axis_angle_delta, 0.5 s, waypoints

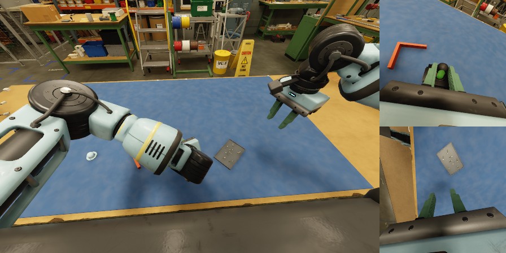R 434 -308 1041, 0 0 -100, 94 35 0, 36. L 470 30 897, 76 30 -58, 37 -93 1, 27. Base. Head -4 50. Camera 175 -6 1342, 64 -5 -77, -7 -100 0

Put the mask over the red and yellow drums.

right position: 0.0 0.0 0.0
left position: 0.0 0.1 -0.2; gripper: 0.0
base: 0.0 0.0 0.0
